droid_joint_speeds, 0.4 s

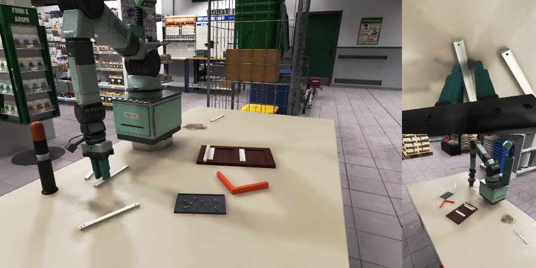R joints 86 53 1 128 -70 -4 -106, 52 -375 24, 8 0 -100, -100 0 -8, 22. Camera 700 -980 450, -39 86 -32, 91 41 0

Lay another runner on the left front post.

[-0.17, -0.03, -0.02, -0.01, 0.08, 0.14, 0.08, 0.76]
